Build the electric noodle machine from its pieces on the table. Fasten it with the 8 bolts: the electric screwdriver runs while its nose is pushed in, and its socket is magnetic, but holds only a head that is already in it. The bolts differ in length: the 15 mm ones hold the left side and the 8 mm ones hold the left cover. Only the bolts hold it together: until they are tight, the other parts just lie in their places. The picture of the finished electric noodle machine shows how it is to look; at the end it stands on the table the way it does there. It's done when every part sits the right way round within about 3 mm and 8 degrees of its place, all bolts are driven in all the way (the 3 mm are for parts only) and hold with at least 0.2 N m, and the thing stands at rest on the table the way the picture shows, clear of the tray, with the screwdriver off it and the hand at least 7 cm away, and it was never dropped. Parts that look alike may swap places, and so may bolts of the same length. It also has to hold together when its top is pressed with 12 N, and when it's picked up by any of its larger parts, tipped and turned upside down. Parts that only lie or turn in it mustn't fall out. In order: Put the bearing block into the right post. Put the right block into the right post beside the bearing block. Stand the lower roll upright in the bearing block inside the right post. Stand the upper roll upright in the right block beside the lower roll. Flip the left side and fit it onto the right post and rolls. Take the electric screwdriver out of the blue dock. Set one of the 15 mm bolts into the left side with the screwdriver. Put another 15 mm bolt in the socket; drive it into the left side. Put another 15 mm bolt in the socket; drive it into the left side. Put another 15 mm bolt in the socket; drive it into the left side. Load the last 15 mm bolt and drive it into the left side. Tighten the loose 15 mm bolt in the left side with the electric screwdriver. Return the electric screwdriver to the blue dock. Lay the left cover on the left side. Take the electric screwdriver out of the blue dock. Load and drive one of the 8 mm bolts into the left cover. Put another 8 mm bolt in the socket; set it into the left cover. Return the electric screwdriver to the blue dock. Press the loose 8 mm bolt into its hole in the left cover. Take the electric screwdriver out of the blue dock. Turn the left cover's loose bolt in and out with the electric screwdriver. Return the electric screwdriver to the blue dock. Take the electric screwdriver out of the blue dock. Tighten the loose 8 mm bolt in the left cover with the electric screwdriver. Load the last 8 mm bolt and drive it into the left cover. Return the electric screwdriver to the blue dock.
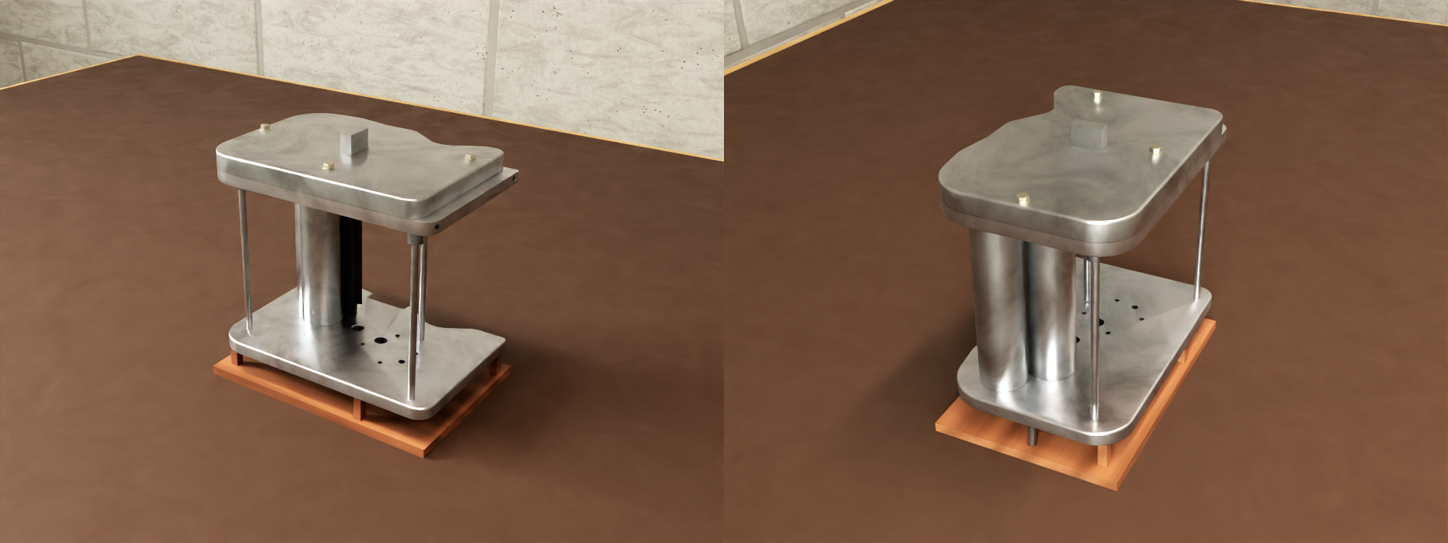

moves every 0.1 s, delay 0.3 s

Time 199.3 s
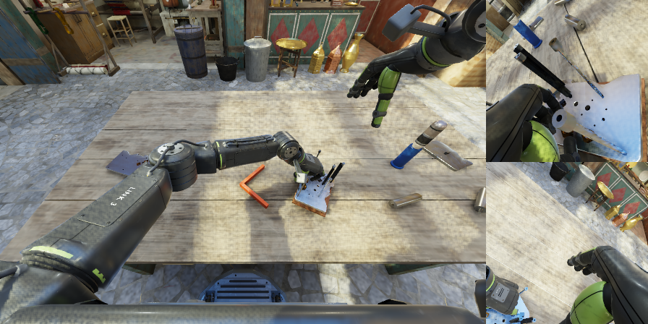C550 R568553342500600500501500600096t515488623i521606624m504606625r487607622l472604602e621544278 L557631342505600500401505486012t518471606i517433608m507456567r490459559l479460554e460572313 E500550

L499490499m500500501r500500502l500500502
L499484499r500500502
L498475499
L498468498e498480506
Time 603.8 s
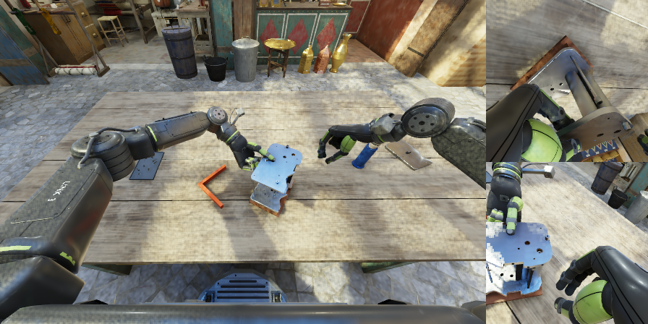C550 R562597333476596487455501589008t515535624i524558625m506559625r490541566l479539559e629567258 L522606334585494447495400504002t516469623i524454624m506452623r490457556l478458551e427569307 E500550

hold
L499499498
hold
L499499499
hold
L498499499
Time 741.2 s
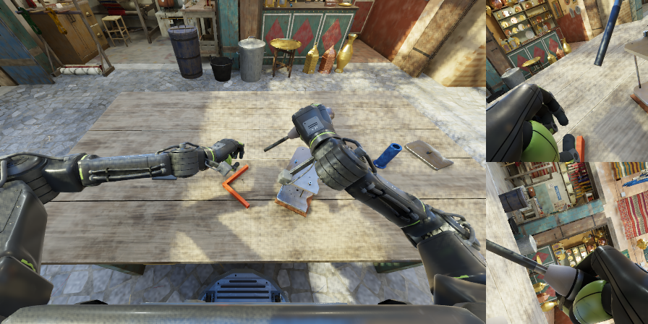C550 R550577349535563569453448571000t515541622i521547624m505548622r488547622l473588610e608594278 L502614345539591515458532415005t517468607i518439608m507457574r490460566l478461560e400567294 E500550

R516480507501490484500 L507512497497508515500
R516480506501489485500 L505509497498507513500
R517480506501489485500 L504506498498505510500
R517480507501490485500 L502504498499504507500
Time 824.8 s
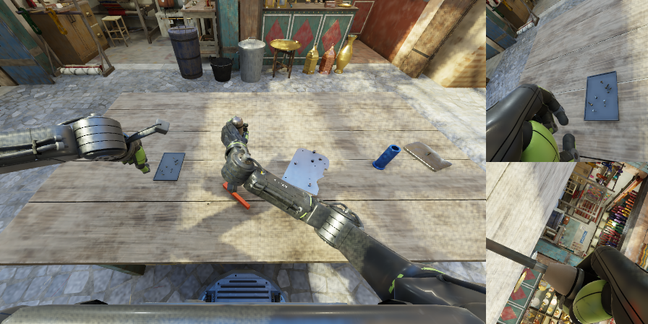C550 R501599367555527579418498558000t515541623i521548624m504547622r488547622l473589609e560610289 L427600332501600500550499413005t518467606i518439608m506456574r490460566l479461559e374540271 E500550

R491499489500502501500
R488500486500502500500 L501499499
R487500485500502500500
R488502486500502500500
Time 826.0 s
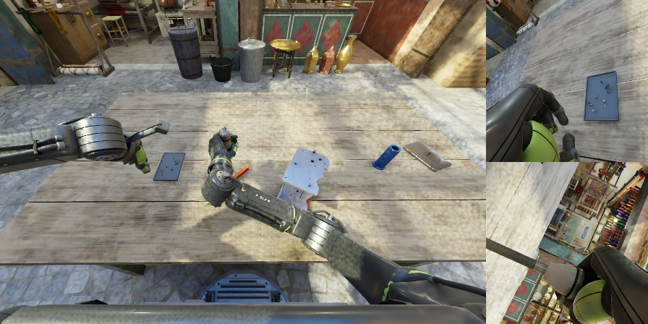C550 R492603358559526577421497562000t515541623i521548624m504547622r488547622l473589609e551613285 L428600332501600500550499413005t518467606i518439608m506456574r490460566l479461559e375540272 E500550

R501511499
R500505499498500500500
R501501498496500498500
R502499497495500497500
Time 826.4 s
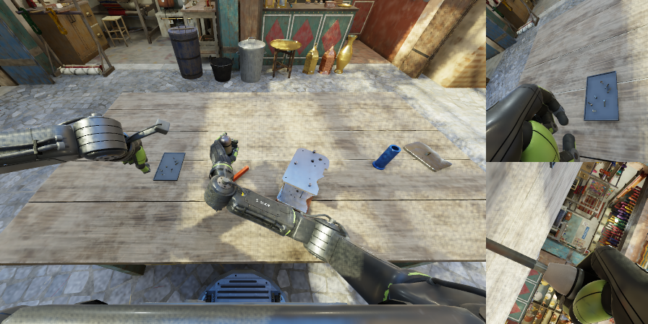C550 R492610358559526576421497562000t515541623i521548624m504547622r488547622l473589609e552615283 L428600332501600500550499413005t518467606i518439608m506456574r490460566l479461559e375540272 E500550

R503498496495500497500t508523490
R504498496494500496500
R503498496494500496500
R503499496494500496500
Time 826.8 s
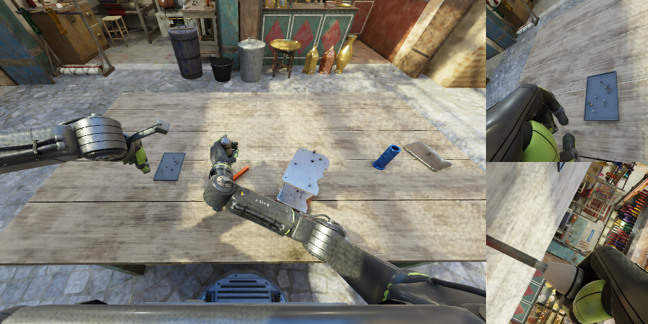C550 R493611357560528575421503562000t515541623i521548624m504547622r488547622l473589609e551615283 L428600332501600500550499413005t518467606i518439608m506456574r490460566l479461559e375540272 E500550

R503499496494500496500
R504499496494500496500
R504499496494500496500
R504499496494500496500
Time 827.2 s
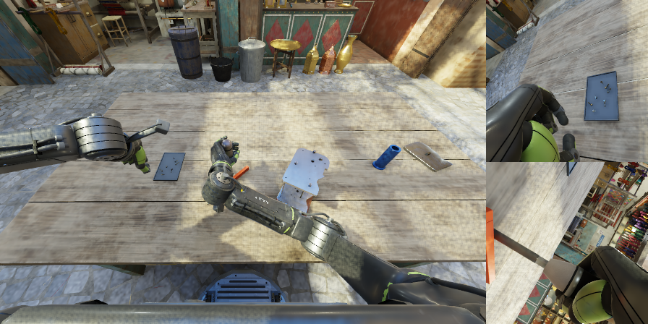C550 R494611356562530573422512561000t516541623i521548624m504547622r488547622l473589609e551614283 L428600332501600500550499413005t518467606i518439608m506456574r490460566l479461559e375540272 E500550

R503499496495499496500t506523490
R503499496496499497500
Rt505523490
hold
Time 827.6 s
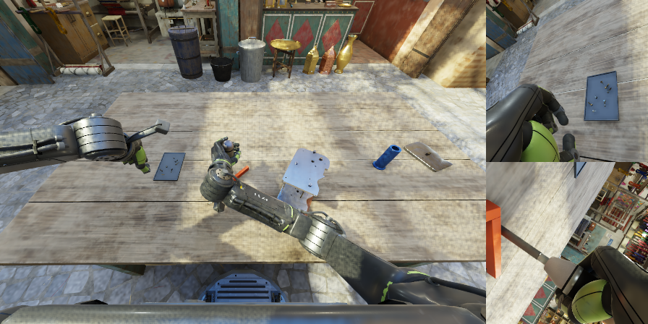C550 R496610352563532571423518561000t517541623i521549625m505546622r488547622l473589609e551612281 L429599329501600500550499413005t518467606i518439608m506456574r490460566l479461559e377539269 E500550

hold
hold
Rt504523490
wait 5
R502500498498499499500
R501499499500499501500
R500499499502499502500e504498500
R500499500504499502500
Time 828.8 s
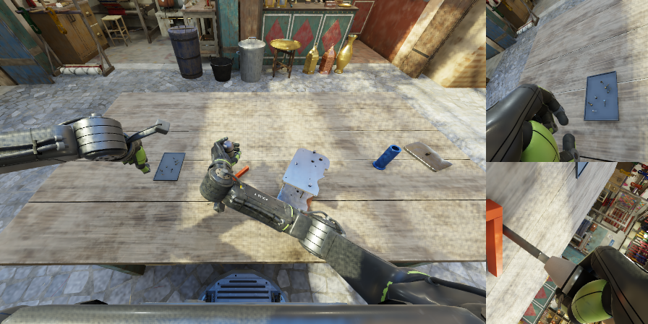C550 R496610352563532570423519561000t517541623i521549625m505546621r488547622l473589609e551612281 L429599329501600500550499413005t518467606i518439608m506456574r490460566l479461559e377539269 E500550

R499499501504499503500i497474485
R499500502504499504500
R499497502503499503500
R498493501501500501500
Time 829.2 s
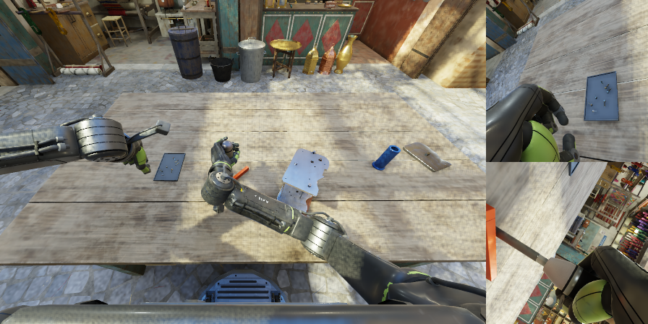C550 R494612356562530573422512562000t515542622i521548625m505546622r488547622l473589609e550614284 L428601332501600500550499413005t518467606i518439608m506456574r490460566l479461559e375541272 E500550

R498486501
R499478500
R500471499
R502466500e498484519
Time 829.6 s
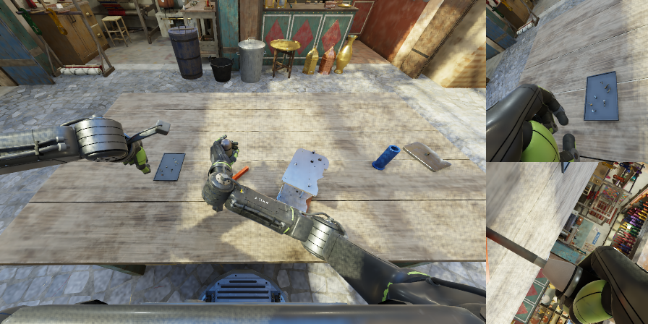C550 R493610357561529574422507562000t515542622i521548624m504546622r488547622l473589609e551614284 L428601332501600500550499413005t518467606i518439608m506456574r490460566l479461559e375541272 E500550

R502472501e502482521
R502485500
R501496499
hold
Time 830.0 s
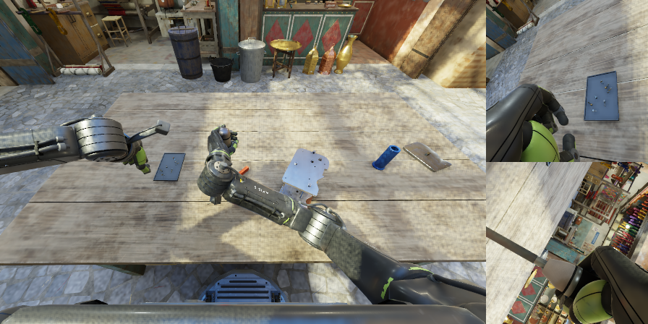C550 R493598357561529574422507562000t514542622i521548624m504546622r488547622l473589609e549610288 L428601332501600500550499413005t518467606i518439608m506456574r490460566l479461559e375541272 E500550

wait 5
R501498499500500501500
hold
hold
hold
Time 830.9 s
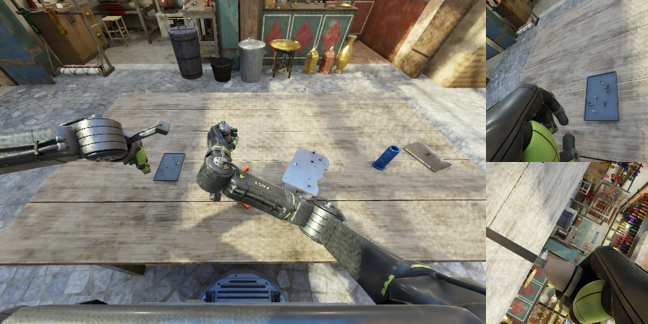C550 R493597358561529574422507562000t515542622i521548624m504546622r488547622l473589609e549608291 L428601332501600500550499413005t518467606i518439608m506456574r490460566l479461559e375541272 E500550

hold
hold
hold
hold
hold
hold
hold
hold
hold
hold
hold
hold
hold
hold
hold
hold
hold
hold
hold
hold
hold
Rt507522490
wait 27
R501498497
R501496494
R501492489
R500488483
R500484478e496496504
R500480475e499487512
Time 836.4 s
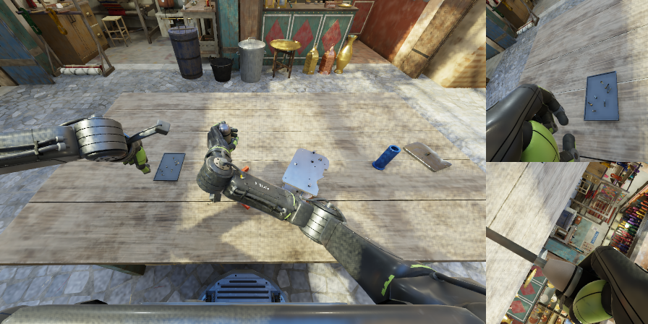C550 R493596357561529574422507562000t515542622i521548624m504546622r488547622l473589609e549608291 L428601332501600500550499413005t518467606i518439608m506456574r490460566l479461559e375541272 E500550

R501477475e500480519
R502475479e497479518
R502473484e495476519
R501470490e495469522
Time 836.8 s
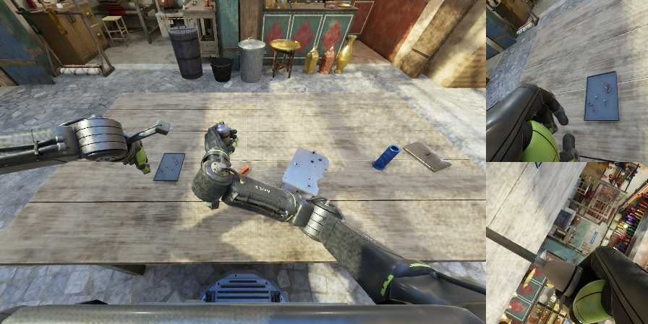C550 R492590348560529574421506561000t515542622i521548624m504546622r488547622l473589609e549606293 L428601332501600500550499413005t518467606i518439608m506456574r490460566l479461559e375540272 E500550

R501468495e496464523
R500466500e496462521
R500465504e495466517
R500468509e498466515
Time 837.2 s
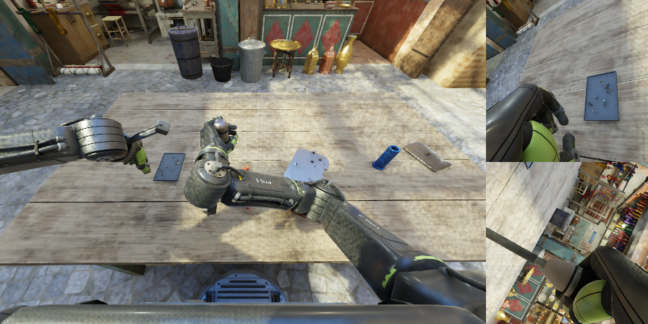C550 R493580342560529574421506561000t515542622i521548624m504546622r488547622l473589609e548595301 L428601332501600500550499413005t518467606i518439608m506456574r490460566l479461559e375541272 E500550

R501471514e503464514
R502472518e505468511
R503475519
R502479518
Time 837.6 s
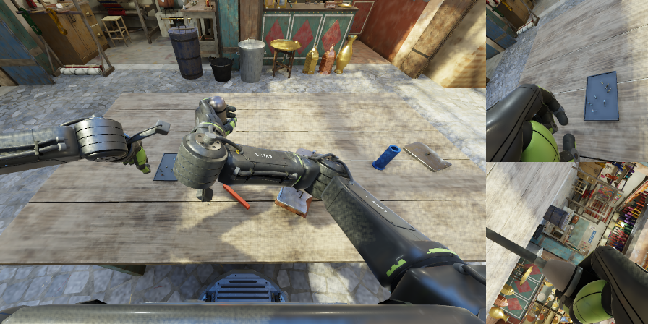C550 R492566344561529574422507562000t515542622i521548624m504546622r488547622l473589609e547580309 L428601332501600500550499413005t518467606i518439608m506456574r490460566l479461559e375541272 E500550

R502483516
R501487511
R501491506
hold
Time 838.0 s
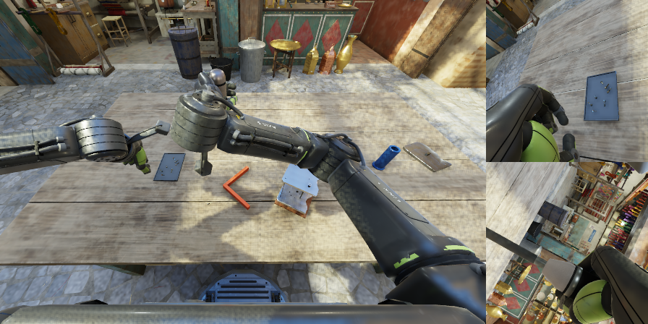C550 R493556352561529574422507562000t515542622i521548624m504546622r488547622l473589609e548570312 L428601332501600500550499413005t518467606i518439608m506456574r490460566l479461559e375541272 E500550

hold
hold
R501498499
Rt508522490
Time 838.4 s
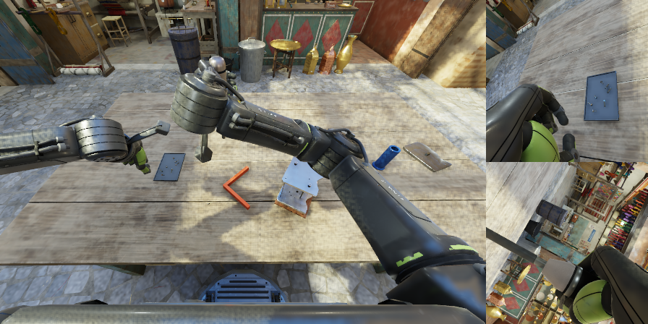C550 R493553356561529574422507562000t515542622i521548624m504546622r488547622l473589609e548568313 L428601332501600500550499413005t518467606i518439608m506456574r490460566l479461559e375541272 E500550

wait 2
Rm500498499
Re501496501
Re507484504
Re512472505
Re513465505
Re512463503
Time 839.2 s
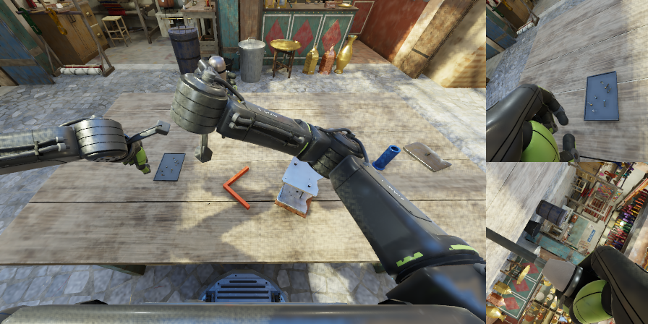C550 R493553356561529574422507562000t515542622i521548624m504546622r488547622l473589609e549567313 L428601332501600500550499413005t518467606i518439608m506456574r490460566l479461559e375541272 E500550

Re510464501
Re509460499 Le500499500
Re507464497
Re503477497
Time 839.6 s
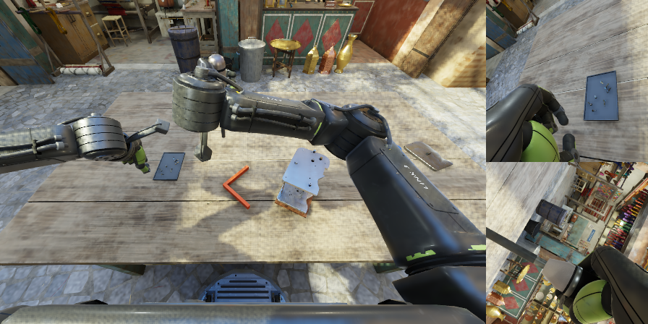C550 R494551353561529574422507562000t515542622i521548624m504546622r488547622l473589609e556552312 L429599329501600500550499413005t518467606i518439608m506456574r490460566l479461559e376539269 E500550

hold
hold
hold
hold
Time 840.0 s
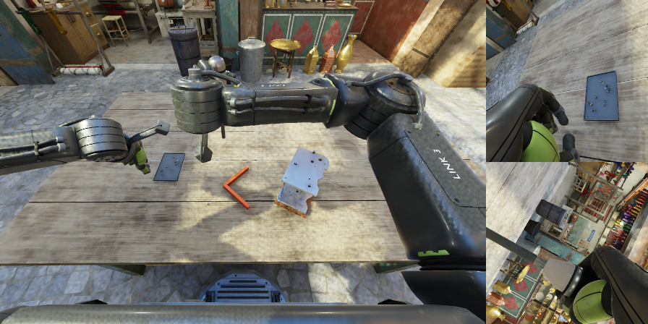C550 R492553356561529574422506562000t515542622i521548624m504546622r488547622l473589609e557539314 L427601331501600500550499413005t518467606i518439608m506456574r490460566l479461559e374541271 E500550

hold
hold
hold
hold
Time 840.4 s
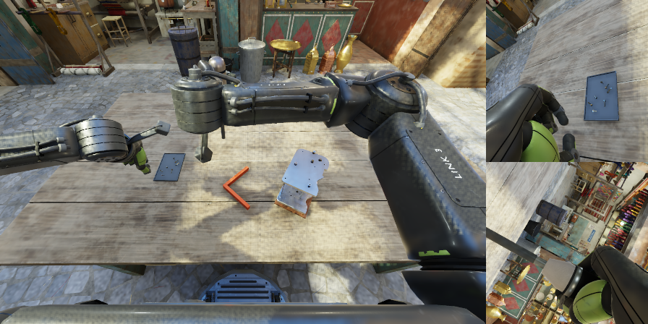C550 R493553356561529574422507562000t515542622i521548624m504546622r488547622l473589609e557540314 L428601332501600500550499413005t518467606i518439608m506456574r490460566l479461559e375541272 E500550

hold
R502499499
R504501501500498500500 L502499499500502500500
R507503505500496500500 L503500499500505500500
R513506511499494500500 L505502498501509500500
R519509516499491500500 L508504497501513499500
R523512519499488500500 L510505497500516499500
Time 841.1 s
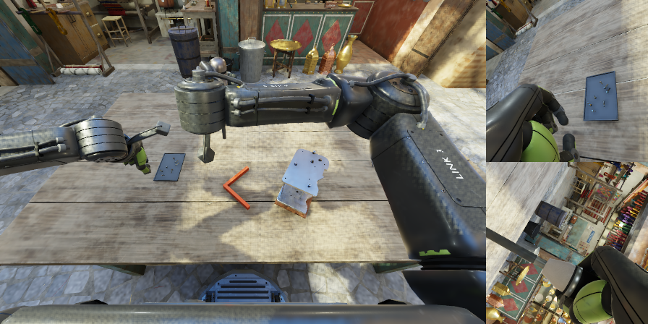C550 R493554356559529575420507560000t515542622i521548624m504546622r488547622l473589609e558540314 L428601332501600500548499412005t518467606i518439608m506456574r490460566l479461559e375541271 E500550

R525513521499487500500 L511506496500518499500
R523513521499488500500 L511506496500519499500
R519512519499489500500e532507490 L511506497500519499500
R514508513499492500500 L510506497500519498500e496504491
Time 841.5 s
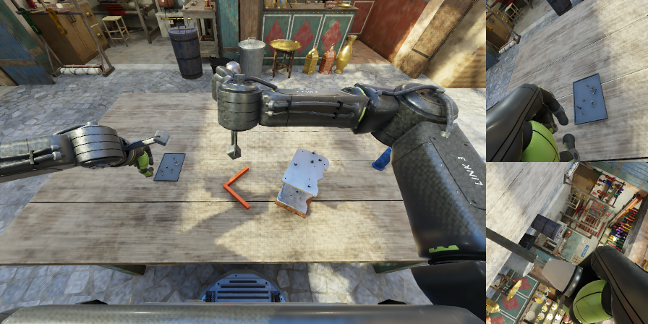C550 R502560366546529584412508546000t515542622i521548624m504546622r488547622l473589609e576546312 L432604331502600500526499403005t518467606i518439608m506456574r490460566l479461559e372544267 E500550

R510505507499495500500 L509506497501519498500
R505505502 L509507496500519498500
L510504498501519498500
L510506498501519499500
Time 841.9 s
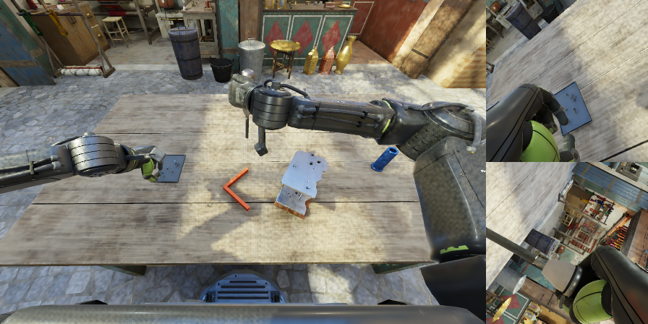C550 R507565371536530588407509535000t515542622i521548624m504546622r488547622l473589609e586549309 L436608329504600499502499400005t518467606i518439608m506456574r490460566l479461559e372545263 E500550

L510507498500519499500
L510507498500519499500
L510508498500519499500
L510508498500519498500
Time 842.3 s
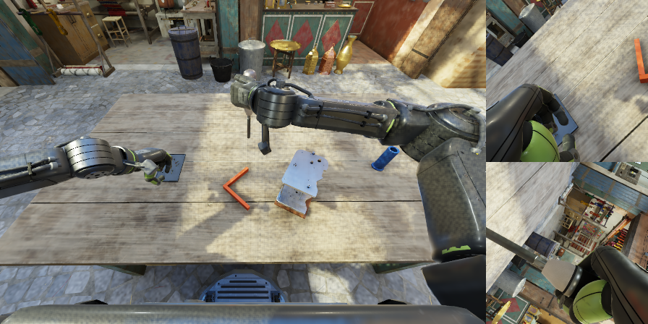C550 R508566372536530588407509535000t515542622i521548624m504546622r488547622l473589609e587550308 L439611329505600498473500404005t518467606i518439608m506456574r490460566l479461559e370548262 E500550

L510507498501519498500
L511506497501519499500
L511506496500519499500e504496510
L510506497500519499500
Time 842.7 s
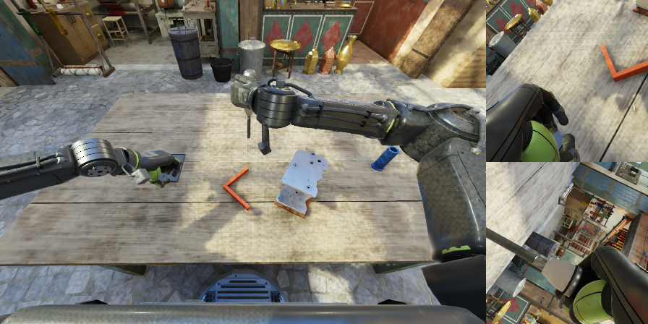C550 R508566372536530588407509535000t515542622i521548624m504546622r488547622l473589609e587550308 L443615329506600496447500415005t518467606i518439608m506456574r490460566l479461559e370549263 E500550

L509506498501519499500
L510507497500519499500
R501498498 L511506497500520499500
L511505498500520499500
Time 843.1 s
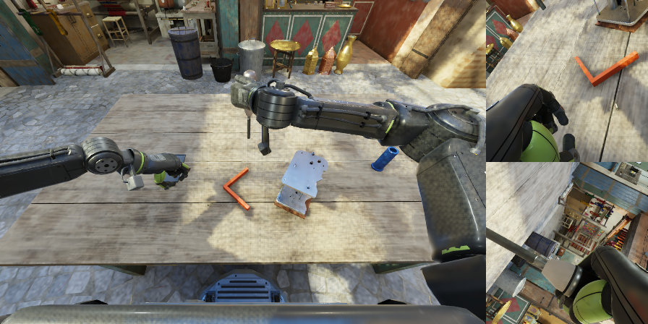C550 R508566372535530589406509534000t515542622i521548624m504546622r488547622l473589609e588550308 L448618327507600495426502433005t518467606i518439608m506456574r490460566l479461559e373547265 E500550

L511506497500519499500
L511506497499519500500
L511506497499520500500
L511506498499520500500
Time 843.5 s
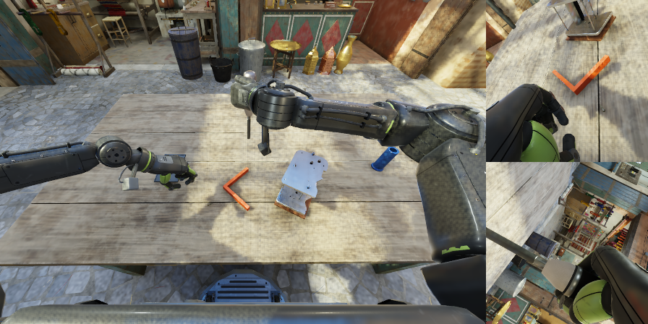C550 R508566372535530589406509534000t515542622i521548624m504546622r488547622l473589609e588550308 L453621326506600493409503459005t518467606i518439608m506456574r490460566l479461559e376550272 E500550

L511507498499519500500e514505521
L511507497499519500500
L511506497499519500500
L511507497499519500500
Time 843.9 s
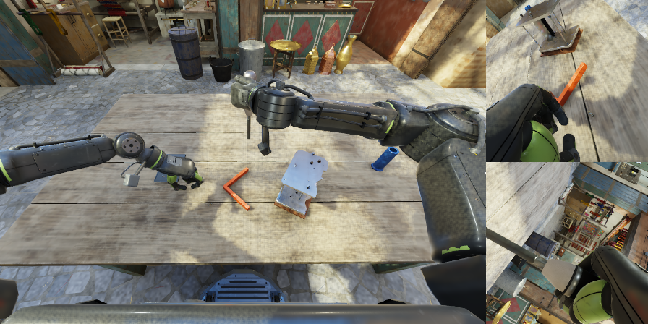C550 R508566372535530589406509534000t515542622i521548624m504546622r488547622l473589609e588550308 L456624325504599489401502484005t518467606i518439608m506456574r490460566l479461559e380552278 E500550

L510507498499519500500
L510507498499519500500e518506520
Re500500500 L511506498499519500500
L511506497499519500500
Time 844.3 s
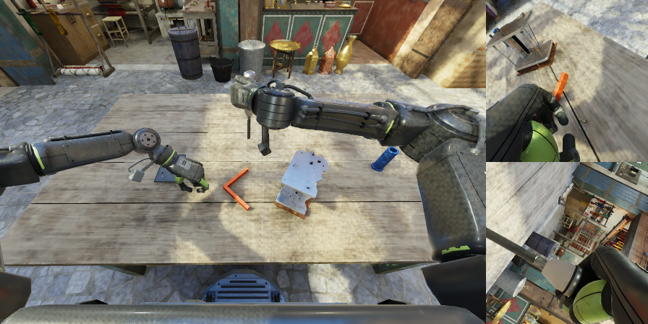C550 R508566372535530589406509534000t515542622i521548624m504546622r488547622l473589609e588550308 L461628325501599487401502512005t518467606i518439608m506456574r490460566l479461559e386555286 E500550

L511505498499519500500
L510509496499519500500
L510507497499519500500
L510507497499519500500
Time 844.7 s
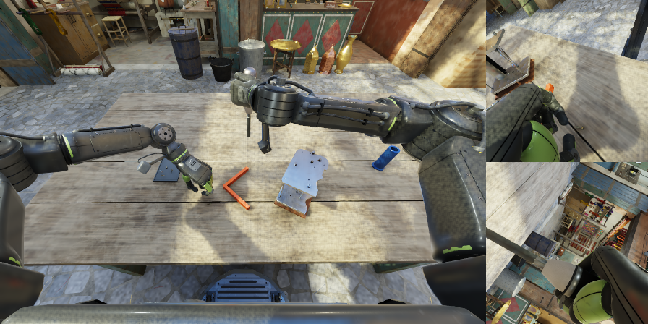C550 R508565372536530588407509535000t515542622i521548624m504546622r488547622l473589609e587549308 L464630325497599486409503541005t518467606i518439608m506456574r490460566l479461559e392556296 E500550

L510506497499519500500
L511507497499519500500
L511506497500519500500e526504514
L509505497500517500500
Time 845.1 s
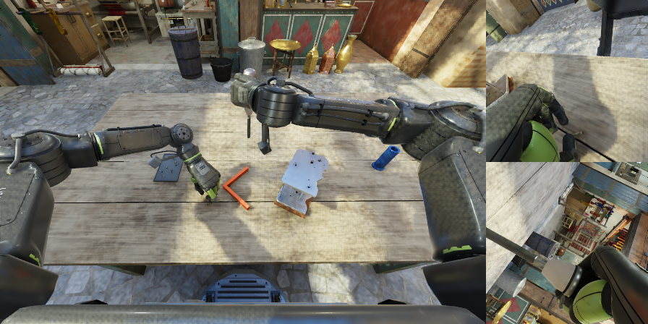C550 R508565372536530588407509535000t515542622i521548624m504546622r488547622l473589609e587549308 L468634324493599485424504565005t518467606i518439608m506456574r490460566l479461559e402560302 E500550

L507503497499514501500
L505502498499510500500
L503502498500507500500
hold
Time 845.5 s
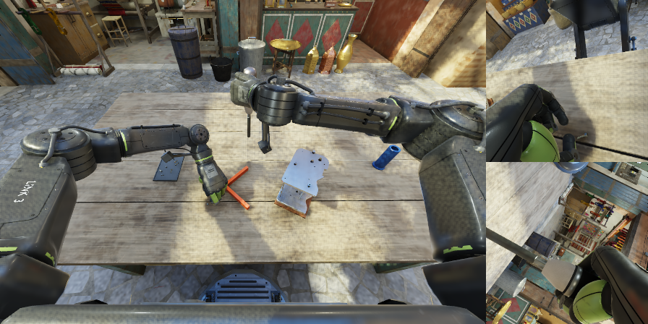C551 R509568372536530589407509534000t515542622i521548624m504546622r488547622l473589609e588552307 L473640323490599487443505582005t518467606i518439608m506456574r490460566l479461559e413565307 E500550

hold
L500499499
hold
hold
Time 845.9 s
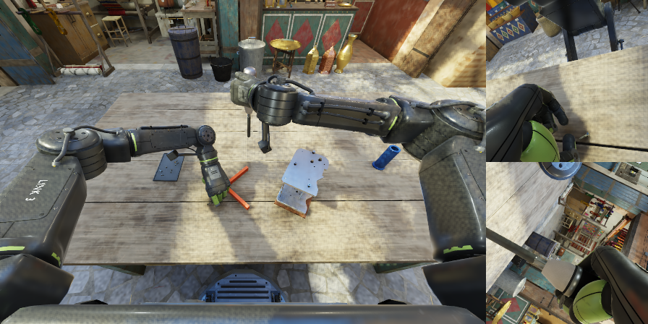C550 R509568372535530589407509534000t515542622i521548624m504546622r488547622l473589609e588552307 L474641322488598487450505586005t518467606i518439608m506456574r490460566l479461559e417567308 E500550

hold
hold
hold
hold
hold
hold
hold
hold
hold
hold
hold
hold
hold
hold
hold
hold
hold
Rt508523490
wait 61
Lt500499500i500501500
L499501499500501500500t500498499i500502499r500500499
L498504498t500497499i500503499m500500497r500500497l500499498
L496507497500502500500l501499498
L495508497501502500500m500500497r500500497l501500497
L495508498501502500500m500500497r500500497l500499498
L496507498500502500500t500499500i500501500
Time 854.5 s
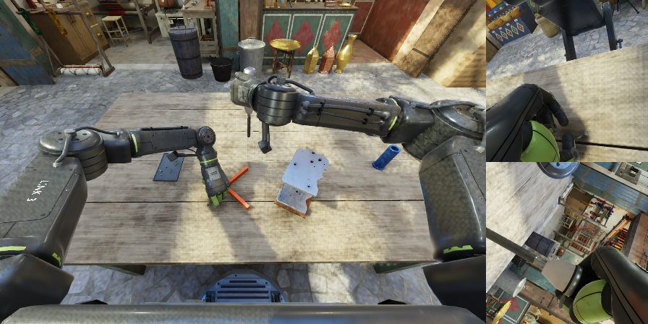C550 R509568372535530589407509534000t515542622i521548624m504546622r488547622l473589609e588552308 L474642322488598487451506587002t518465606i518441607m506456572r490460564l479461558e417567308 E500550

L497507498m500500498r500499498l500499499
L499507498t500501501i500499501m500500502r500500502l500500502
L500506499m500499503
L500504499m500499503
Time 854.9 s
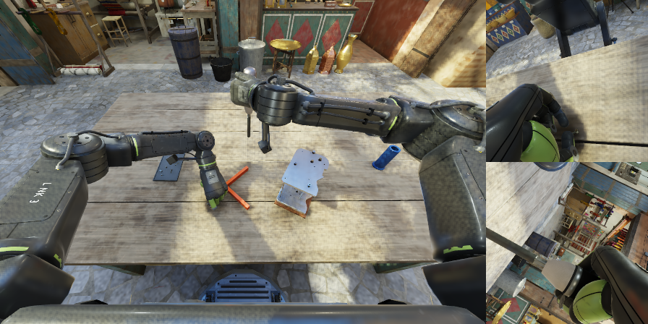C550 R509568372535530589407509534000t515542622i521548624m504546622r488547622l473589609e588552308 L472646322488599488454505588000t518464606i518442607m506456569r490459561l479460556e417569308 E500550

L500503499m500500502r500500502l500500502e503499502
L500502499r500500502
L500502499m500500501
L500502499m500500501r500500502l500501501
